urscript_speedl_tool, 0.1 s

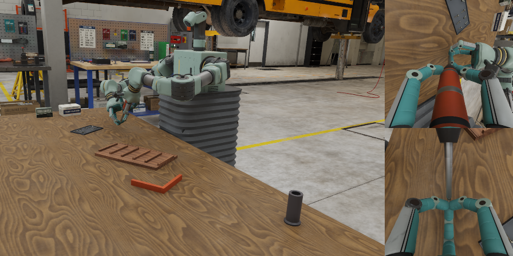R -370 460 1704, 37 74 -56, -93 34 -17, 0, tips 0 -8 132, 7 4 132, -6 4 131. L -323 360 1636, -36 77 53, -78 -56 28, 27, tips 0 23 145, 18 -9 145, -19 -10 145. Base. Camera 502, 1 27 96, 100 -4 0

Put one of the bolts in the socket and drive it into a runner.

speedl(in_tool([0.000, 0.000, 0.000, 0.00, 0.00, 0.00]), a=5) # right
rq_move(255) # right
set_thumb([0.000, 0.000, 0.000]) # right
set_index([0.000, 0.000, 0.000]) # right
set_middle([0.000, 0.000, 0.000]) # right
speedl(in_tool([-0.001, -0.008, 0.021, 0.00, 0.00, 0.00]), a=5) # left
rq_move(233) # left
set_thumb([0.000, 0.000, 0.000]) # left
set_index([0.000, 0.000, 0.000]) # left
set_middle([0.000, 0.000, 0.000]) # left
set_base([0.000, 0.000, 0.00])
